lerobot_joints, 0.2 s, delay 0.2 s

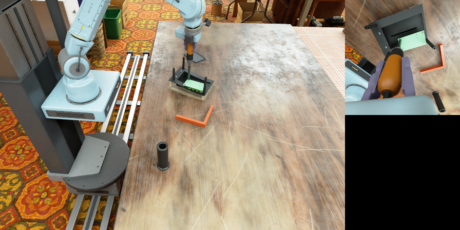R joints -34 28 -39 95 10 71 83, 573 92 982, 8 15 -98, 89 -46 0, 30. Torso joints 429. Base. Camera 569 -882 1508, -6 72 -69, 100 9 0
{"j1.pos": -34.1, "j2.pos": 28.3, "j3.pos": -38.7, "j4.pos": 95.1, "j5.pos": 10.2, "j6.pos": 71.5, "j7.pos": 82.6, "grip.pos": 41, "t1.pos": 429.2, "forward.pos": 0.0, "left.pos": 0.0, "turn_left.pos": 0.0}

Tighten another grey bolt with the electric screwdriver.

{"j1.pos": -34.1, "j2.pos": 28.7, "j3.pos": -38.6, "j4.pos": 95.6, "j5.pos": 10.7, "j6.pos": 70.6, "j7.pos": 82.7, "grip.pos": 28, "t1.pos": 429.0, "forward.pos": 0.0, "left.pos": -0.1, "turn_left.pos": 0.0}
